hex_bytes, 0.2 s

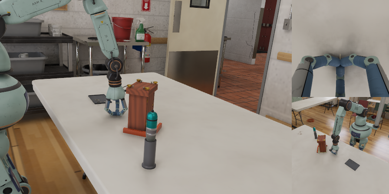R -112 490 1269, 8 100 5, 0 5 -100, 1, tips 0 -9 132, 7 4 132, -7 4 132. Base. Camera 494, 2 29 96, 100 -6 0

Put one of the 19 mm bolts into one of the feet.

80A7FA79E800800800FFF800800800800800800800800800800800800
